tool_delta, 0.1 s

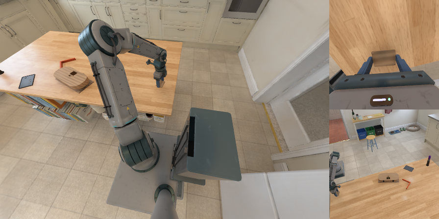R -31 595 609, 0 100 0, 39 0 92, 67. Base. Head -80 58. Camera 667, 0 85 53, 100 0 0

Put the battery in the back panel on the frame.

R496501490500500532496 B500500500 E501500
